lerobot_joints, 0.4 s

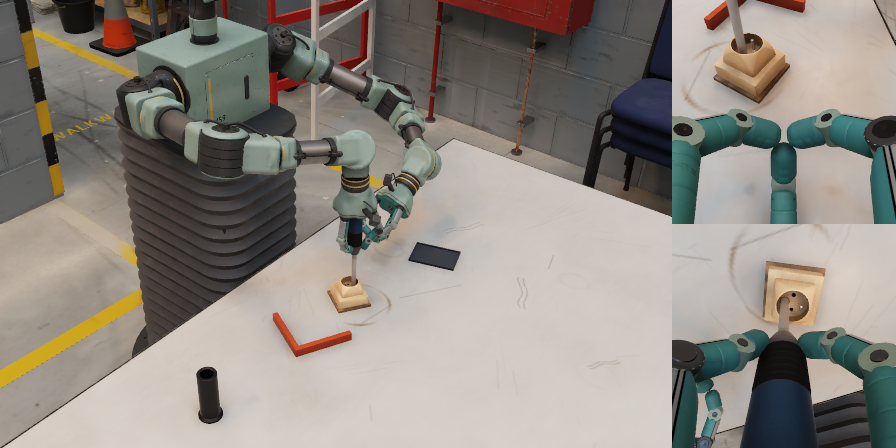R joints 99 19 -104 88 -110 93 5, 534 -67 156, 1 1 -100, -82 -57 -2, 24, tips 0 -20 145, 16 11 145, -19 9 145. L joints 51 43 -67 94 -78 58 -144, 485 62 83, -1 -88 -47, -87 -23 44, 6, tips 0 11 133, 10 -6 133, -10 -6 132. Torso joints 334. Base. Camera 1404 -1257 1204, -51 65 -56, 78 62 2
{"right_j1.pos": 98.6, "right_j2.pos": 19.4, "right_j3.pos": -104.3, "right_j4.pos": 88.2, "right_j5.pos": -109.8, "right_j6.pos": 93.3, "right_j7.pos": 4.5, "right_grip.pos": 17, "right_thumb_x.pos": 0.0, "right_thumb_y.pos": -20.3, "right_thumb_z.pos": 145.1, "right_index_x.pos": 15.7, "right_index_y.pos": 10.6, "right_index_z.pos": 144.5, "right_middle_x.pos": -19.0, "right_middle_y.pos": 8.7, "right_middle_z.pos": 145.2, "left_j1.pos": 51.3, "left_j2.pos": 43.3, "left_j3.pos": -66.9, "left_j4.pos": 93.5, "left_j5.pos": -77.9, "left_j6.pos": 57.7, "left_j7.pos": -143.7, "left_grip.pos": 5, "left_thumb_x.pos": 0.0, "left_thumb_y.pos": 11.2, "left_thumb_z.pos": 132.7, "left_index_x.pos": 9.6, "left_index_y.pos": -5.7, "left_index_z.pos": 132.9, "left_middle_x.pos": -9.7, "left_middle_y.pos": -5.9, "left_middle_z.pos": 132.4, "t1.pos": 333.8, "forward.pos": 0.0, "left.pos": 0.0, "turn_left.pos": 0.0}

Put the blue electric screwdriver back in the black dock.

{"right_j1.pos": 98.6, "right_j2.pos": 19.5, "right_j3.pos": -104.3, "right_j4.pos": 88.2, "right_j5.pos": -109.8, "right_j6.pos": 93.2, "right_j7.pos": 4.6, "right_grip.pos": 6, "right_thumb_x.pos": -1.0, "right_thumb_y.pos": -0.3, "right_thumb_z.pos": 135.0, "right_index_x.pos": -6.3, "right_index_y.pos": -2.5, "right_index_z.pos": 130.5, "right_middle_x.pos": 6.5, "right_middle_y.pos": -6.3, "right_middle_z.pos": 128.2, "left_j1.pos": 51.3, "left_j2.pos": 43.3, "left_j3.pos": -67.0, "left_j4.pos": 93.5, "left_j5.pos": -77.9, "left_j6.pos": 57.7, "left_j7.pos": -143.7, "left_grip.pos": 4, "left_thumb_x.pos": 0.0, "left_thumb_y.pos": 11.3, "left_thumb_z.pos": 132.7, "left_index_x.pos": 9.7, "left_index_y.pos": -5.9, "left_index_z.pos": 132.9, "left_middle_x.pos": -9.2, "left_middle_y.pos": -5.6, "left_middle_z.pos": 132.4, "t1.pos": 333.8, "forward.pos": 0.2, "left.pos": -0.1, "turn_left.pos": 0.0}
